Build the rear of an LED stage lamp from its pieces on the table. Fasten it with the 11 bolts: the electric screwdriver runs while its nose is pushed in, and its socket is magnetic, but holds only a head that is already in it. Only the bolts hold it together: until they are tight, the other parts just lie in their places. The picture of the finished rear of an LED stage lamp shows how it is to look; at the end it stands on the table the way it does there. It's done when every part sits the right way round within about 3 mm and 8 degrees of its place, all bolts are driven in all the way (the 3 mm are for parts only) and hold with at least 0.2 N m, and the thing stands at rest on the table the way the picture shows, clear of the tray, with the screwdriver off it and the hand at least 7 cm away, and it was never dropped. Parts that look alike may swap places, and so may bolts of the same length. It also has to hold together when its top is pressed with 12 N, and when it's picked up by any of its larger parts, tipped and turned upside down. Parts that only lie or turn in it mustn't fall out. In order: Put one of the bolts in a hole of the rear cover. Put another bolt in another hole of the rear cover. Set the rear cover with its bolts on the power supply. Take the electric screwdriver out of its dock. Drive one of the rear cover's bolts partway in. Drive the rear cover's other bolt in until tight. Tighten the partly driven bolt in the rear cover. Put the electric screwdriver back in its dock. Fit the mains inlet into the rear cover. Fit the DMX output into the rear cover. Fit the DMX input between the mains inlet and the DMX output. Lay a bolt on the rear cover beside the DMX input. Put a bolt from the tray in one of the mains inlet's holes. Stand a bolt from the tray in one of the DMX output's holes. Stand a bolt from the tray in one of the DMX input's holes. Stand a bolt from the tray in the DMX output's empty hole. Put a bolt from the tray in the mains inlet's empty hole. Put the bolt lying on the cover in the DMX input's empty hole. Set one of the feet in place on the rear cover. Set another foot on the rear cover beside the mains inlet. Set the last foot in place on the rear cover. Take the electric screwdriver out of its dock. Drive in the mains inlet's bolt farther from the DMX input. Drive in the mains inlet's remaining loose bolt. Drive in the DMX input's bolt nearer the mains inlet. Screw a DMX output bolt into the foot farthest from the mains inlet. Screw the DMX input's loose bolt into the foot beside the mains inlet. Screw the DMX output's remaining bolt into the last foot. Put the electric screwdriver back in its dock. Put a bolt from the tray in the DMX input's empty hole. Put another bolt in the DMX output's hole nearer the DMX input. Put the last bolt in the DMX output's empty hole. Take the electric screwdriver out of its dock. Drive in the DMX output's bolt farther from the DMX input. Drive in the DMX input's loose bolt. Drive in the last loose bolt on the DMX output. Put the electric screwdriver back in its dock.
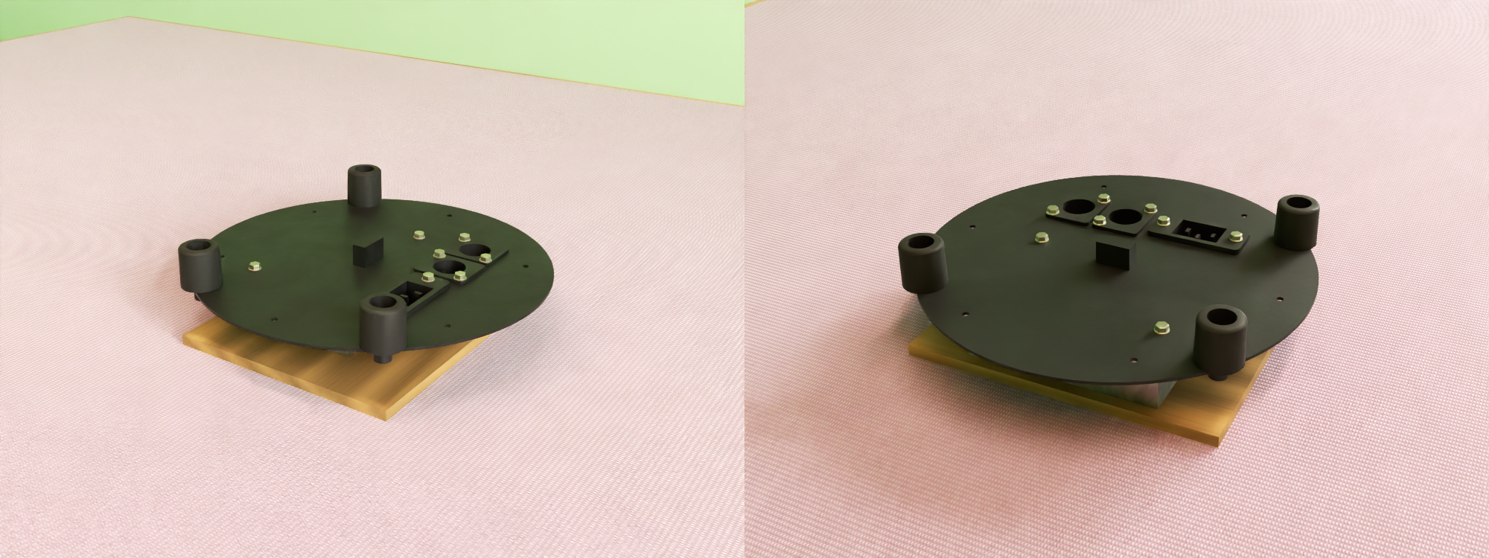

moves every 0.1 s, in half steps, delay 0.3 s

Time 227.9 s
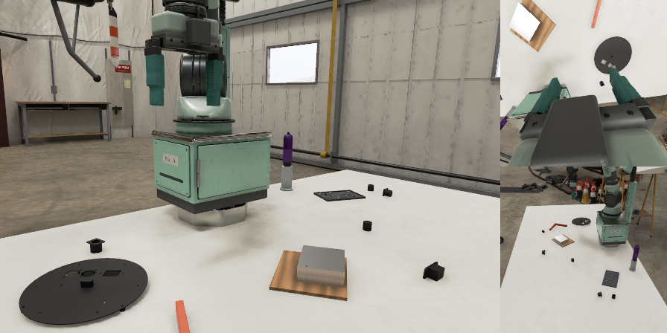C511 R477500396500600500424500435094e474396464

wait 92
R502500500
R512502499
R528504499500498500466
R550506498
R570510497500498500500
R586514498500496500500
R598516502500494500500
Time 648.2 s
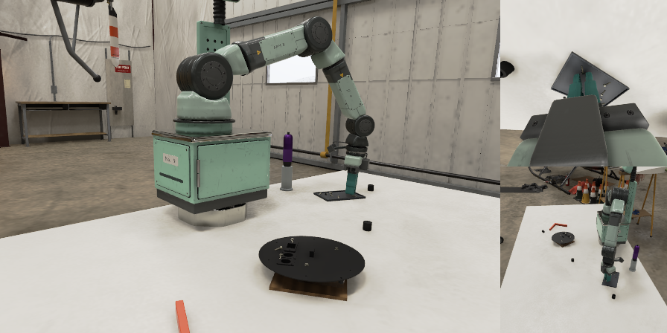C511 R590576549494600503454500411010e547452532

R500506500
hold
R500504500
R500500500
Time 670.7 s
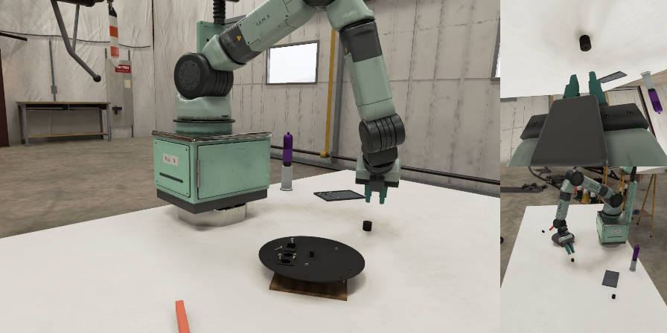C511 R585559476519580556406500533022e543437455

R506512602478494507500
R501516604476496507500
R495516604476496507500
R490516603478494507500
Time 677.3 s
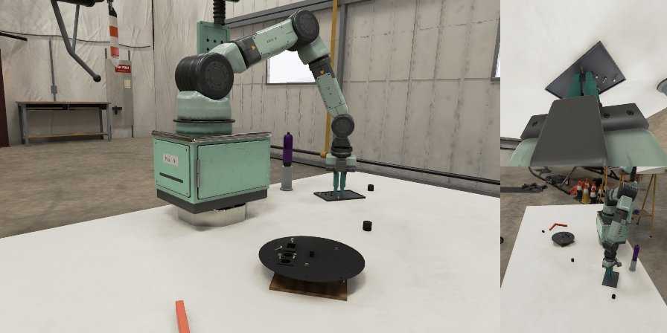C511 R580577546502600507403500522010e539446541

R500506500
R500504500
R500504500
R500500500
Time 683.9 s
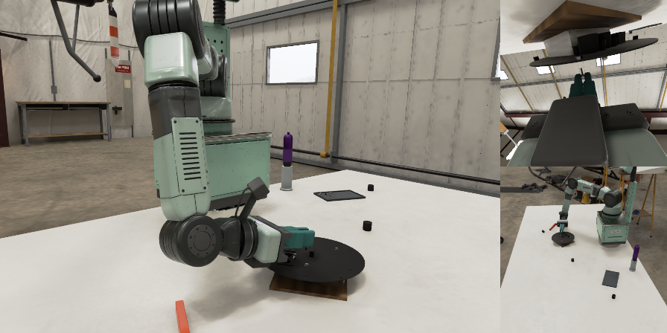C511 R527559402584515552448500585006e467475398

R500506500
hold
hold
hold
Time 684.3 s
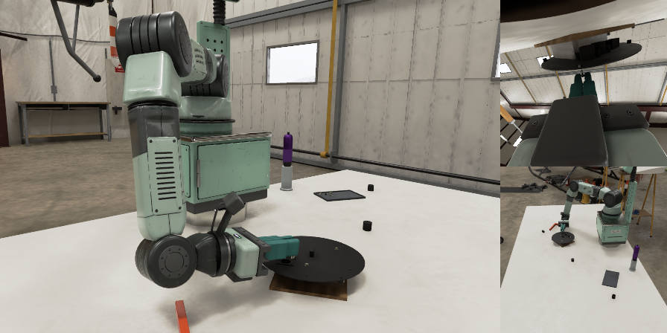C511 R523561400586511550449500586006e465478398

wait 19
R500502498
R500504498
R500506498
R500508498
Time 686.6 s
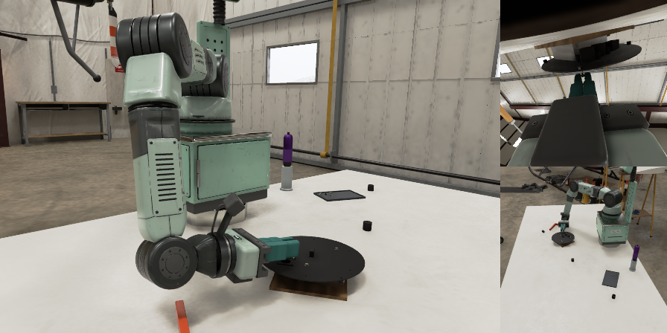C511 R523562400586512550449500586006e465479398

R500508500
R500506500
R500506500
R500506500
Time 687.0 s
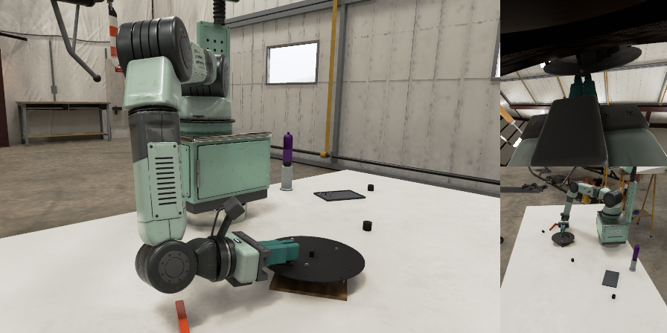C511 R523563399586511550449500586006e465480398

R500508500
hold
R500500500
hold
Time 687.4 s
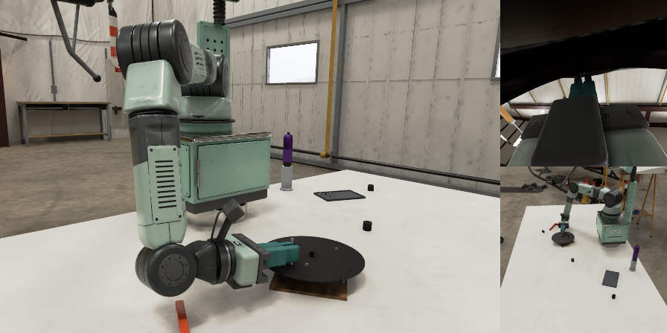C511 R523564399586511551449500586006e465481398

R500500500500500500500
hold
hold
hold
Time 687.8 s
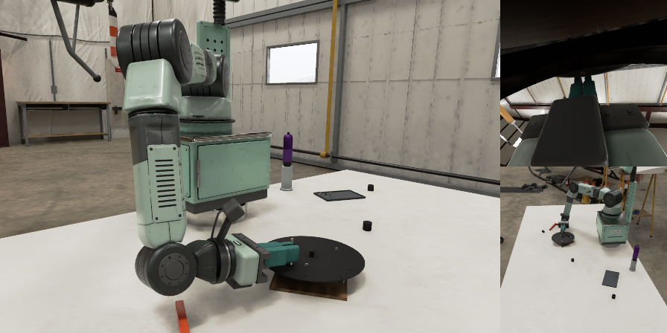C511 R523564399586511550449500586006e465481398

hold
hold
R500496502
R500494502
R500494502
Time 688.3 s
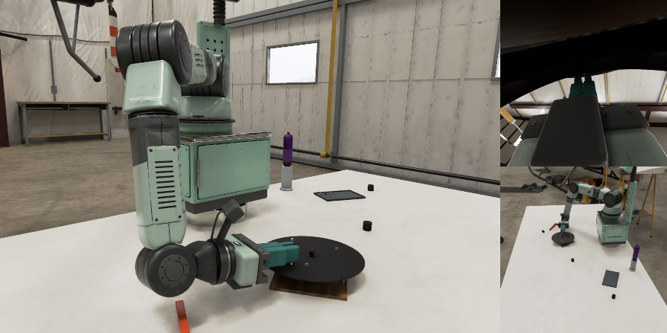C511 R523564399586511550449500586006e465481398

hold
R500502500
R500504500
R500506500
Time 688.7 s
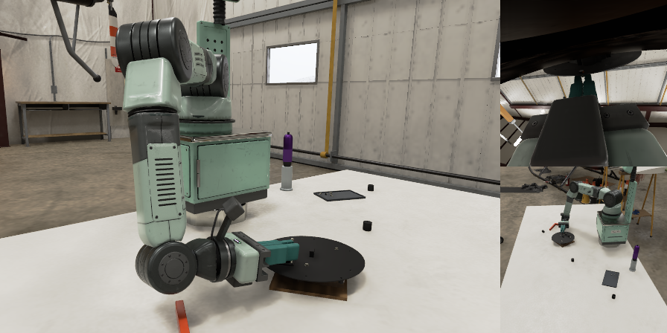C511 R523563400586511550449500586006e465480398

R500506500
R500508500
R500508500
R500500500500500500500
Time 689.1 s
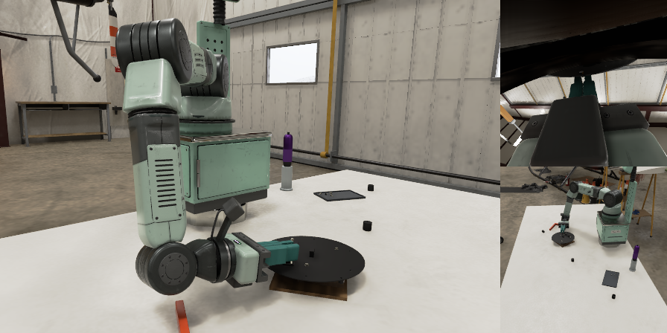C511 R523564400586511550449500586006e465481398

hold
hold
hold
hold
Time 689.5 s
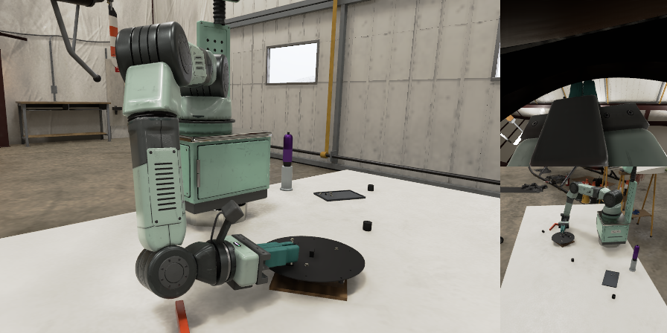C511 R523564400586510550449500586006e465481398

hold
hold
hold
R500498500
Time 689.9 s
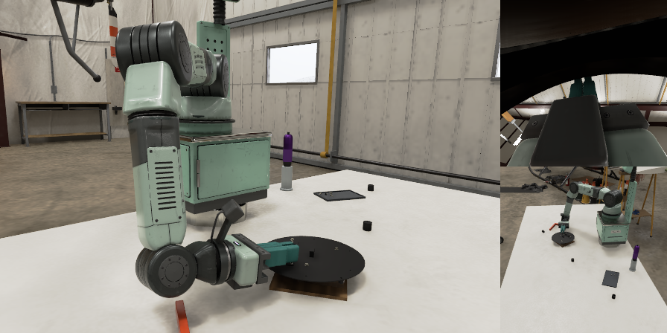C511 R523564400586510551449500586006e465481398

R502496500500500502500
R502494500
R502496500498500502500
R500500500
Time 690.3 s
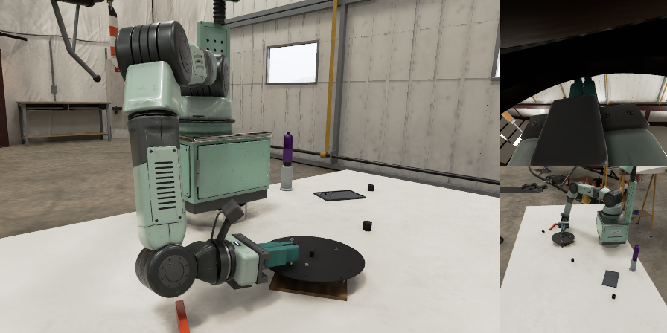C511 R524563400586511550449500586006e465481398

R500504500
R500506498
R500506498
R500506500
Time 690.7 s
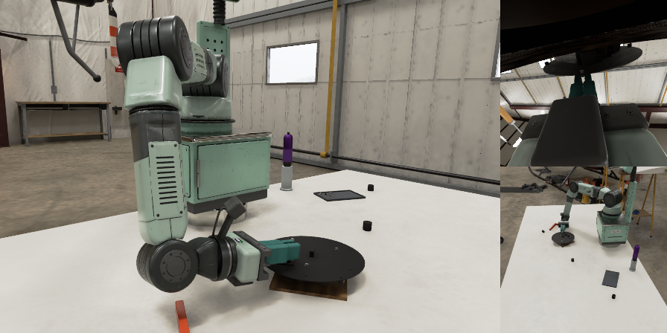C511 R524563400586512550449500586006e465480398

R500508502
R500508500
R500506500
R500504500
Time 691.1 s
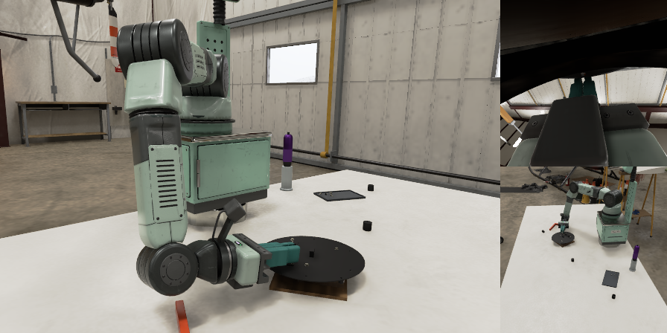C511 R524564399586512550449500586006e465481398

R500506500
R500506500
R500508500
R502498500500500500500
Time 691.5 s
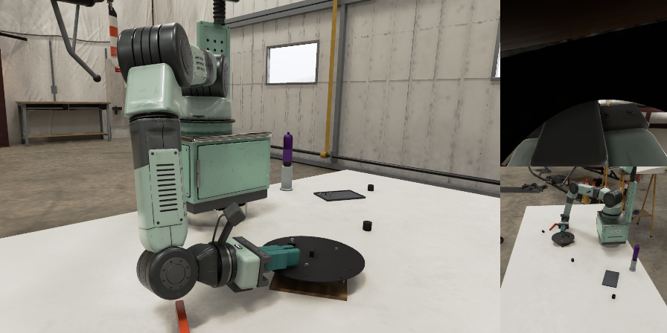C511 R524565400586512550449500586006e465482398

hold
hold
R500500500
hold
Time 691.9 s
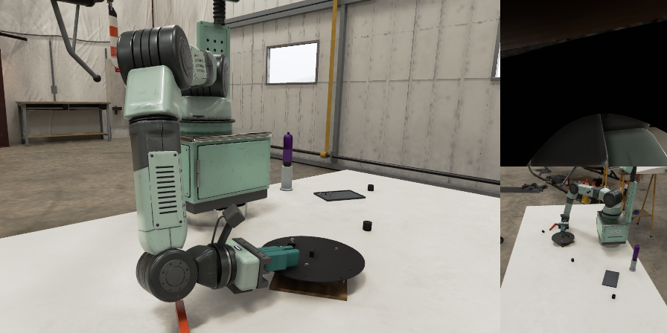C511 R524565399586511551449500586006e465482398

hold
R500500500500500500515
R500500500500500500504
hold
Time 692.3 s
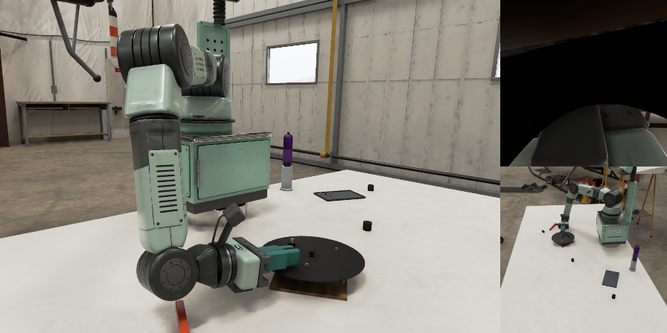C511 R524565400586511551449500586006e465482398

hold
hold
hold
hold
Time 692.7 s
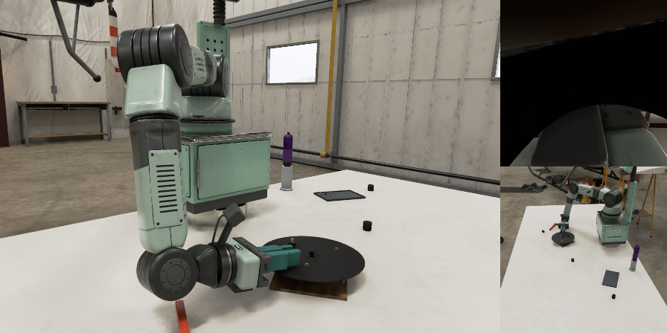C511 R524565400586511551449500586010e465482398

hold
hold
hold
hold
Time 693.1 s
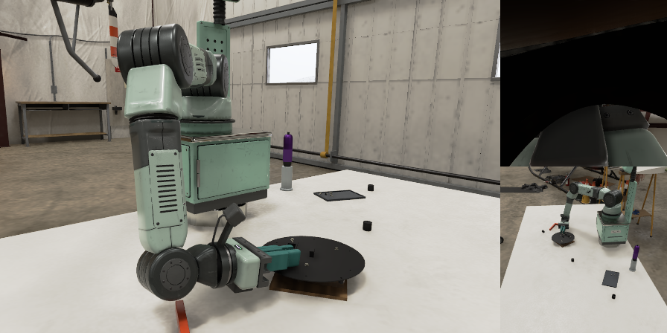C511 R524565400586511551449500586010e465482398

hold
hold
hold
hold
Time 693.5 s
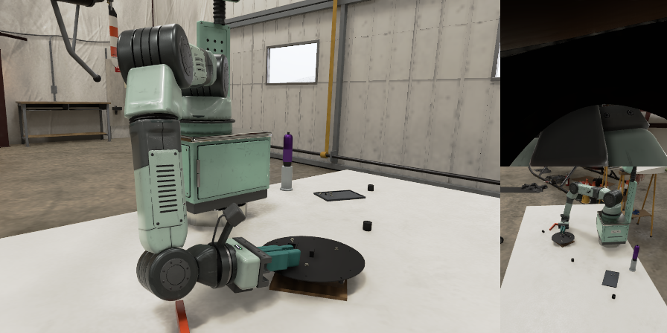C511 R524565400586511551449500586010e465482398

hold
hold
hold
hold
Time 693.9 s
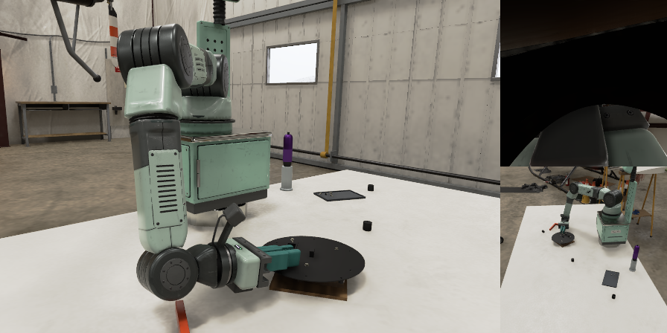C511 R524565400586511551449500586010e465482398

hold
hold
hold
hold
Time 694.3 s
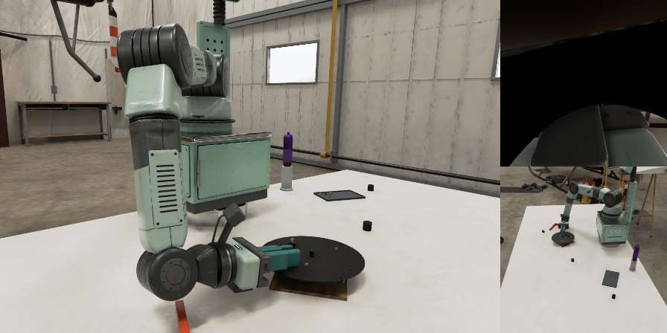C511 R524565400586511551449500586010e465482398

hold
hold
hold
hold
